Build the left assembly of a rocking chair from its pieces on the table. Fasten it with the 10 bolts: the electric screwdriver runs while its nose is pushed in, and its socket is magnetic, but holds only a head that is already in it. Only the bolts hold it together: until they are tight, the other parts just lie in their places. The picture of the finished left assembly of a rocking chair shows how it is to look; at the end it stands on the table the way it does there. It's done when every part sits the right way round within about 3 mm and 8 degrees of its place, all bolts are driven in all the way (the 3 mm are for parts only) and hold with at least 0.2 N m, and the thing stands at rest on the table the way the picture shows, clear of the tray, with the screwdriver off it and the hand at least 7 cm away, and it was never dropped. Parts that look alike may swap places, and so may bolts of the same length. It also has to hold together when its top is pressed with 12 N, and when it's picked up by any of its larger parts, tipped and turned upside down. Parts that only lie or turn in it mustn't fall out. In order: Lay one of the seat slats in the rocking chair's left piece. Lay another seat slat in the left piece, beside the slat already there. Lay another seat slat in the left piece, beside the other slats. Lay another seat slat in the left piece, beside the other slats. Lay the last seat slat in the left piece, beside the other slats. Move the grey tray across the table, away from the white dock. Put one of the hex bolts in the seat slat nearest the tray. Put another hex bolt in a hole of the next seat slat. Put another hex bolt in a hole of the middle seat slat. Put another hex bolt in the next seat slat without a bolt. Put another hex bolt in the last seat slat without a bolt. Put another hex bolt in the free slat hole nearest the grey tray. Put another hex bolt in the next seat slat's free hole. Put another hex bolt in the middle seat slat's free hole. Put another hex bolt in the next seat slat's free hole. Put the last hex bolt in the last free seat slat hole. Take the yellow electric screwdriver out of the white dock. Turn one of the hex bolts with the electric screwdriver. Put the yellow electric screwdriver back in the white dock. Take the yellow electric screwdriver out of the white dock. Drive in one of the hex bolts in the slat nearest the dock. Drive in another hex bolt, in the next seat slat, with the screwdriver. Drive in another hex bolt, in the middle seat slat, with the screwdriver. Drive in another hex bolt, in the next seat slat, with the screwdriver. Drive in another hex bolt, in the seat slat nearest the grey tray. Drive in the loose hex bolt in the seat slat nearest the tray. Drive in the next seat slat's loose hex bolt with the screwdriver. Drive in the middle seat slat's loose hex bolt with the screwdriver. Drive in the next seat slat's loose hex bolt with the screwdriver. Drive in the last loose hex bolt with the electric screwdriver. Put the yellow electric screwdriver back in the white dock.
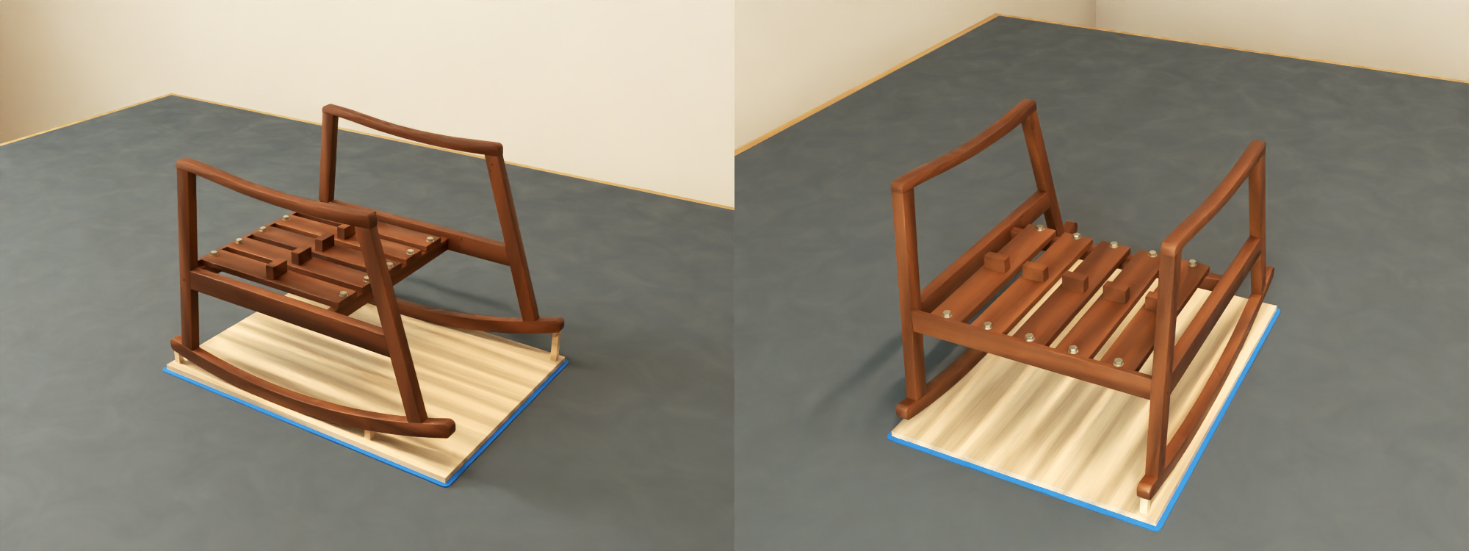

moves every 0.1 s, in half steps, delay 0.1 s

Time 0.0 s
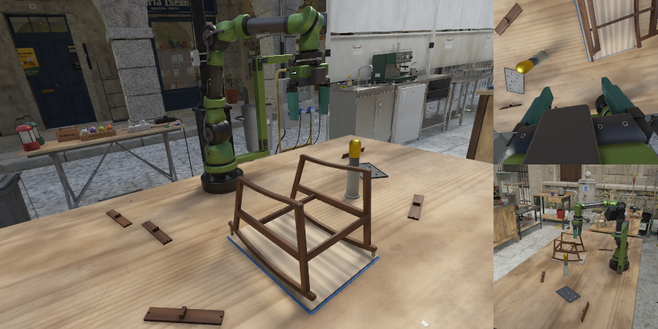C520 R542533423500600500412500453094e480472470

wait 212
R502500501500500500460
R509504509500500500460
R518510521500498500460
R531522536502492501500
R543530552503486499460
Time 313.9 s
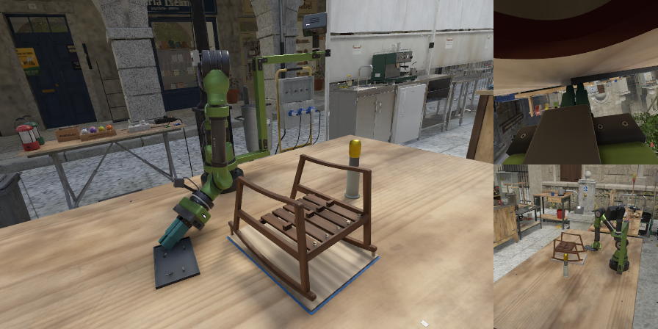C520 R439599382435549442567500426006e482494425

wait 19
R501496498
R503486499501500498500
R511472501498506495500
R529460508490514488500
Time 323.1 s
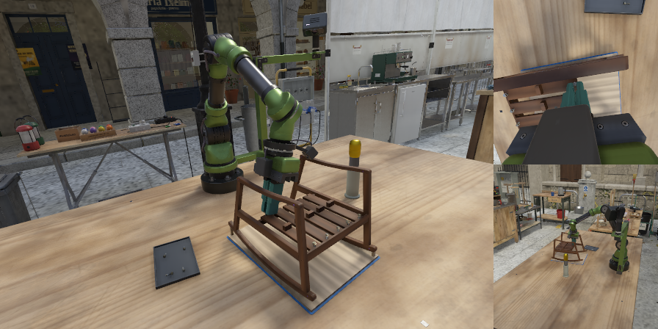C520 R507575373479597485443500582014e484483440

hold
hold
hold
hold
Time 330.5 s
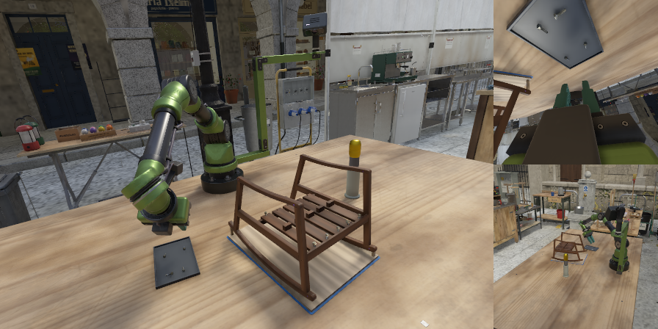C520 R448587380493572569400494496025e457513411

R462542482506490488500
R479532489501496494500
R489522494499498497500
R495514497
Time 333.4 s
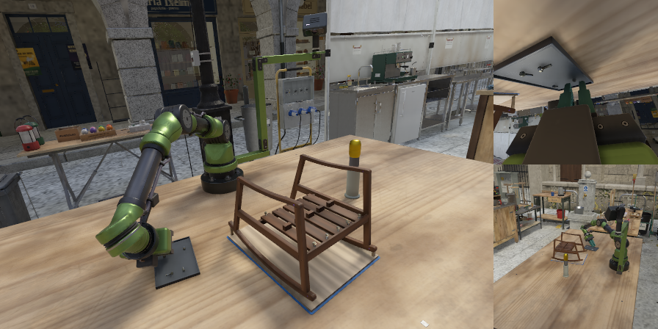C520 R441598377495571570400500492014e454524406

R502508501
R500506500
R500504500
R500502500
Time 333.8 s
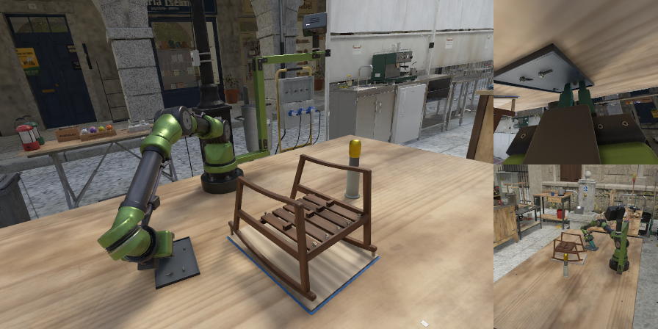C520 R441600377495571570400500492014e454525406

R500502500500500500486
hold
hold
hold
hold
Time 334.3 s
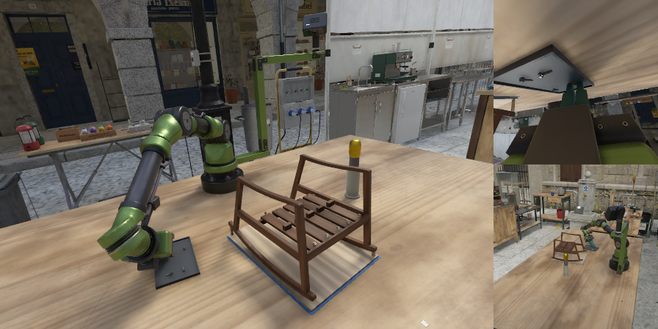C520 R441600377495571570400500492006e454525406

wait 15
R500496500
R503486499
R510470503497500501500
R528454508496500500500
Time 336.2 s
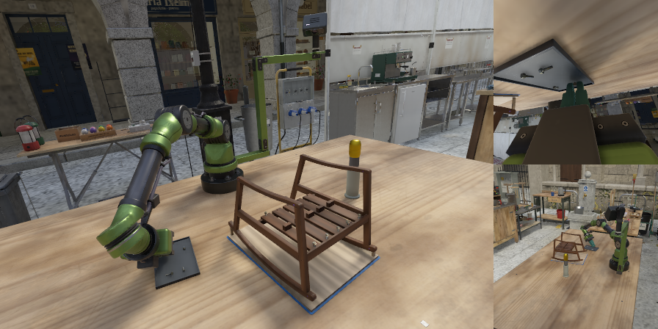C520 R442597377495571570400500492006e454522407

R547442513489500499500
R561436518479500496500
R567436523471500494500e506396566
R570440525467500494500
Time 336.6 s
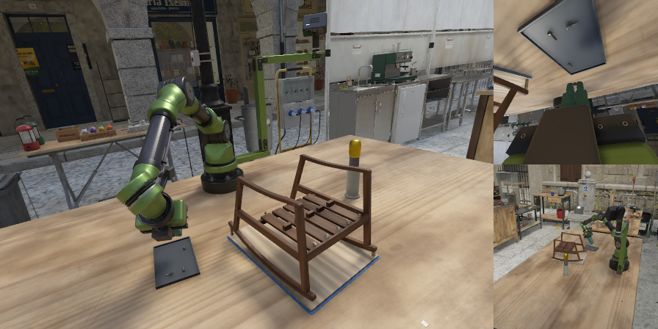C520 R454584381496581559400501492006e457503417

R574442527465500493500
R577444529462500491500
R580448528460498490500
R582450524457496491500
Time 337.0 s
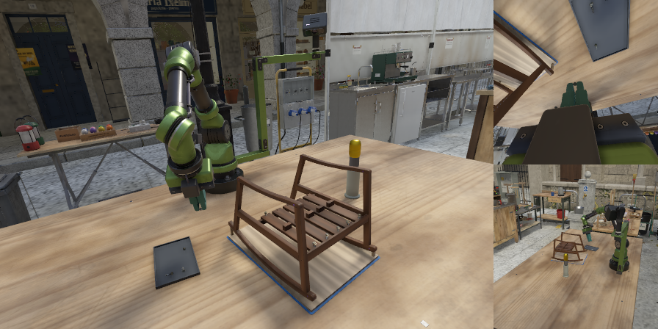C520 R471572387501594533401504490006e461483437

R586454520454494492500
R592464514453492491500
R597476503448492491500
R599490488443490493500
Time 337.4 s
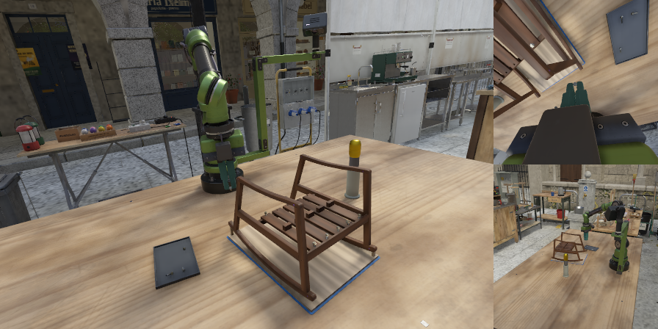C520 R491564390506600497401505484006e469474459

R592504471445490494500
R579516456453492496500
R564526454463492497500
R545530465476494499500
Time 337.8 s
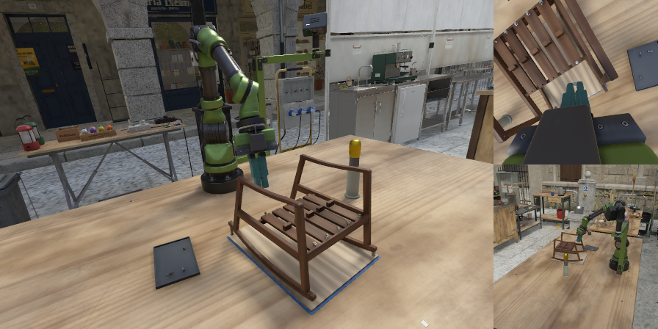C520 R508567382510593463403501476006e472473462

R526528475488496498500
R513524484
R504518493
R500512496499500502500
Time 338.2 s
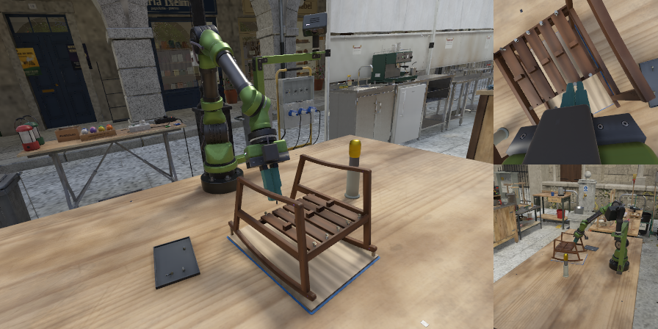C520 R512572379511590459403501475006e473474457

R499510497
R499508497
hold
R500502500
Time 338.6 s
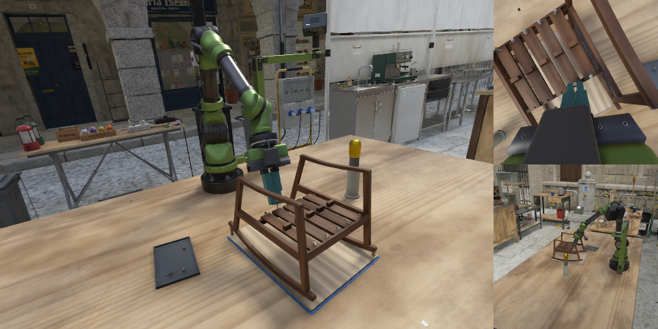C520 R512573378511590458403500475006e474475455

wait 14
R500502500
R500504500
R500504500
R499504502
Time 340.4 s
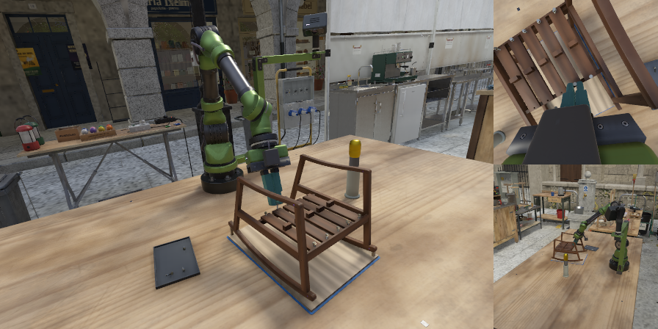C520 R512574378511590458403500475006e474475455

R499504502
R500504500
R500504500
R500504500
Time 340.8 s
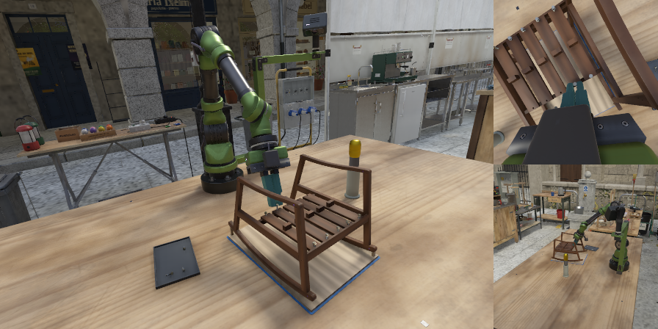C520 R512575379511590458403500475006e474475455

hold
hold
hold
hold
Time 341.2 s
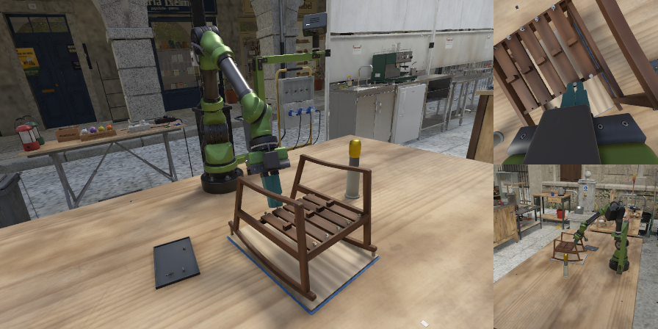C520 R512575379511590458403500475006e474475455

hold
hold
R500502500500500500514
R500504500500500500508
R499502502
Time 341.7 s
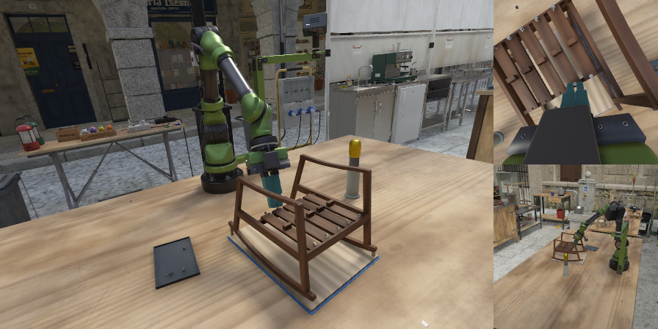C520 R512575379511590458403500475006e474475454

hold
hold
hold
hold
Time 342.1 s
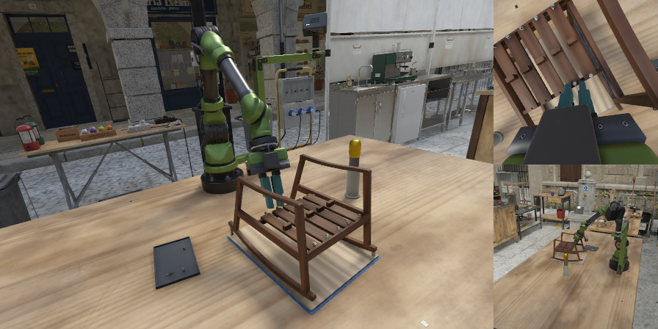C520 R512576379511590458403500475014e474475454

hold
hold
hold
hold
hold
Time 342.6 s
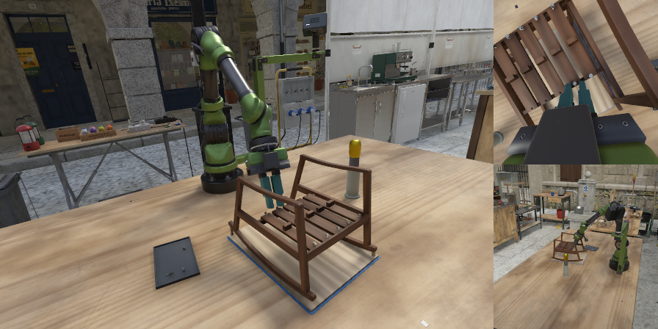C520 R512576379511590458403500475014e474475454

hold
hold
hold
hold
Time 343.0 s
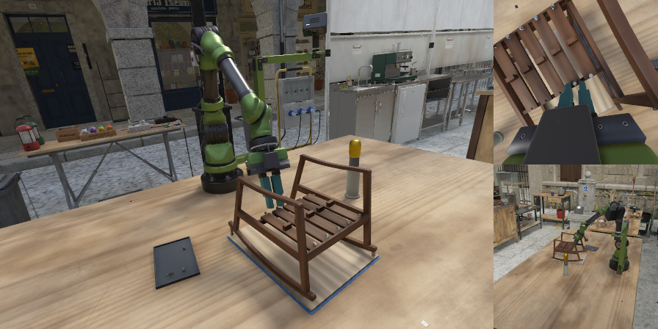C520 R512576379511590458403500475014e474475454

hold
hold
hold
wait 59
R500496500
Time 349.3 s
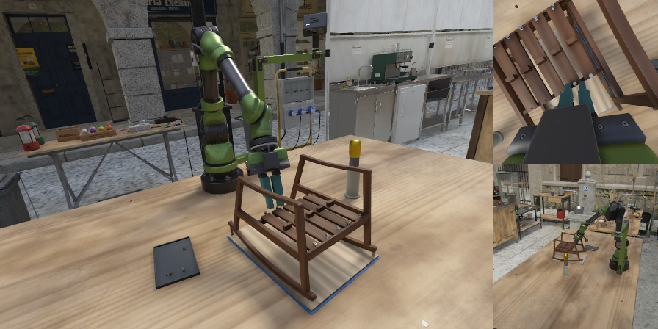C520 R512576379511590458403500475014e474475454

R501484503
R499464506
R497442505502500501500
R489424503508500506511
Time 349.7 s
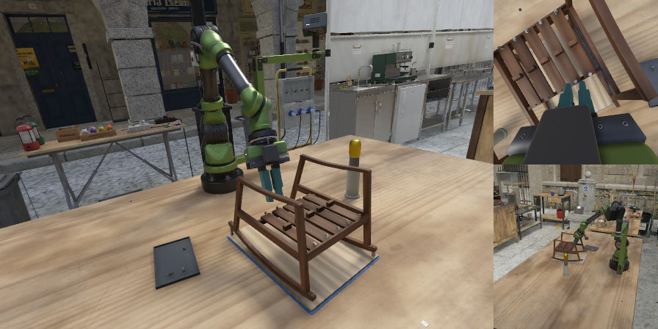C520 R511568380510590459403499475014e473474460

R479410501517498511500
R461410498525496513500
R434426493530496516500
R413450489532496517500
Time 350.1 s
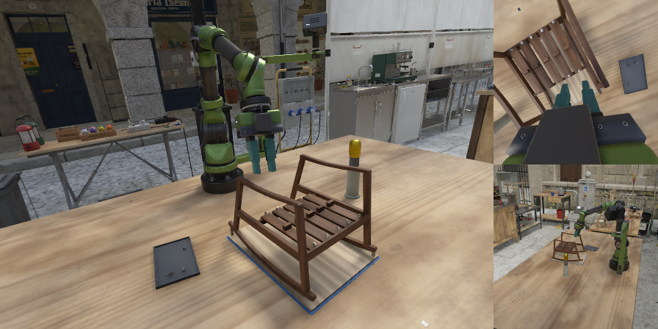C520 R503550379502597474404495472025e471473462

R397476485534498517500
R395502481536498517500e474520433
R401522478537496515500
R407538474536496514500
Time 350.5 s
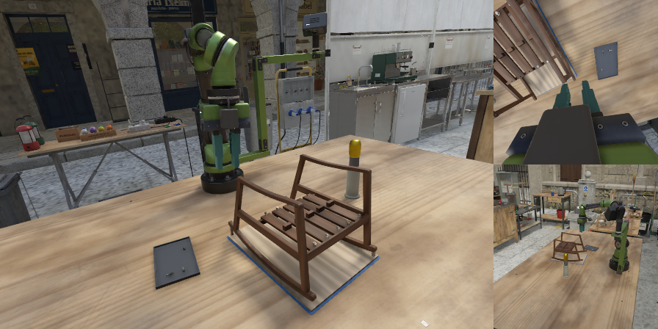C520 R481548376491600500406492468025e467477449

R419554474536498512500
R430566475538498513500
R440576476539498511500
R448582478537498510500
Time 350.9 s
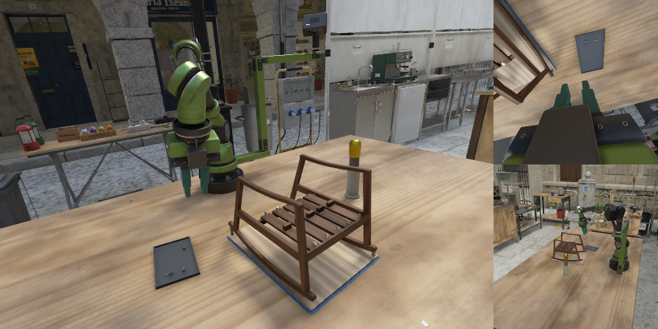C520 R466562370483594528407494464025e464490428

R455588479537498510500
R465592480538498509500
R476592481533500506500
R483584485524500506500
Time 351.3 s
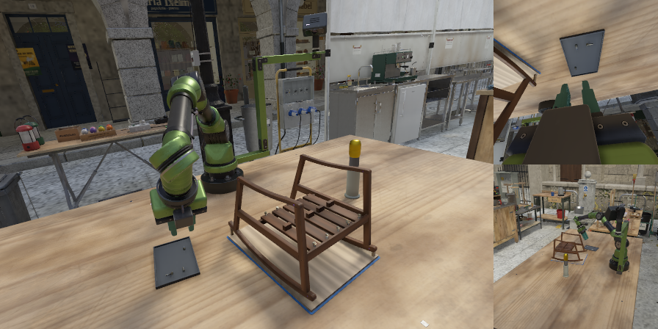C520 R458581366477582553408499462025e466513410

R489570490516500504500
R493552496508500502500
R496534498
R498522499
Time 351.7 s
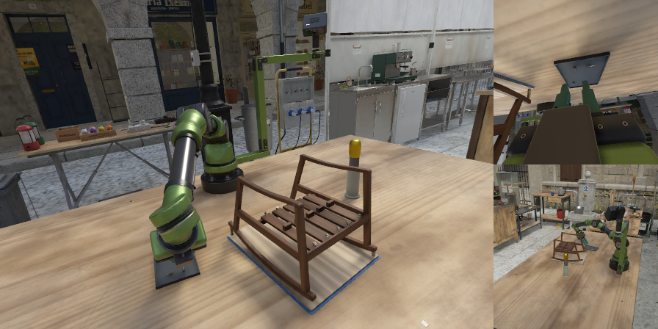C520 R456593364476577559408500462025e467525404

R501514498500500500500
R503510499
R503508499
R500506500
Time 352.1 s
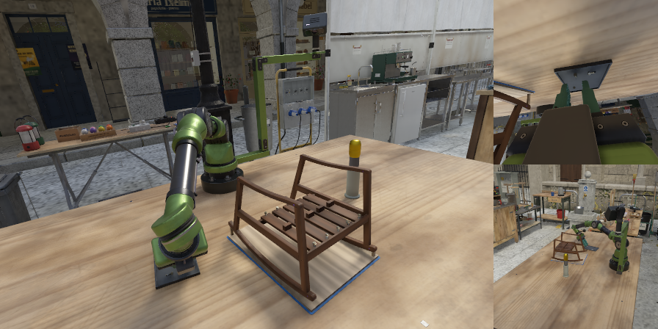C520 R456596364476577560408500462025e467527404

R500504500
hold
hold
hold
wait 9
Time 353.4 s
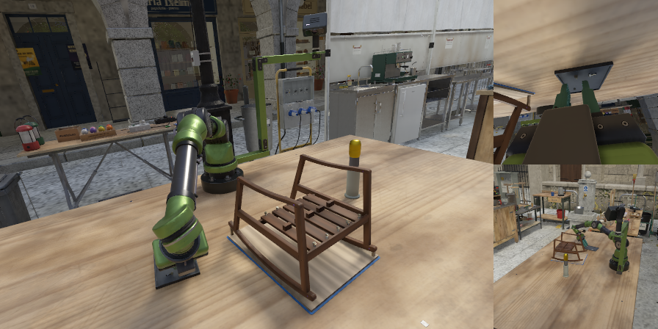C520 R456597364476577559408500462025e467527404

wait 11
R500500500500500500489
R496502498
R495504497
R494506499
R497506501
R500508500
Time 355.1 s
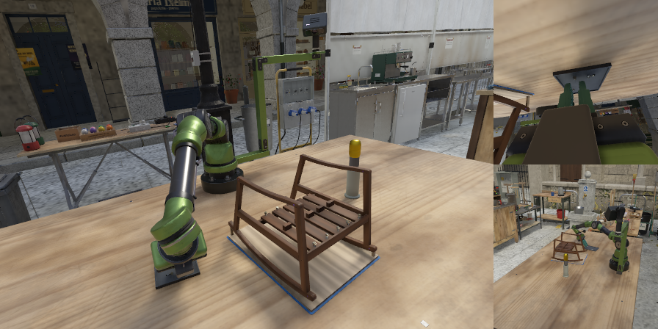C520 R455597364476577559408500462014e467528403

R501508498
R500508500
R500508500
R500508500
